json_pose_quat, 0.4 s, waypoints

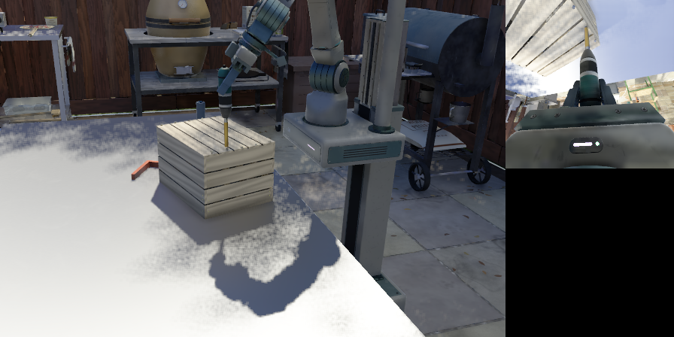R 519 301 364, 54 -13 -83, 25 97 1, 34. Base. Camera 855 1555 662, -30 -88 -37, -95 31 2
{"arm": {"position": [0.519, 0.301, 0.364], "rotation": [0.290, 0.120, 0.949, -0.032], "gripper": 0.034}, "base": [0.000, 0.000, 0.000]}

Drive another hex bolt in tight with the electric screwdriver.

{"arm": {"position": [0.519, 0.301, 0.359], "gripper": 0.000}}
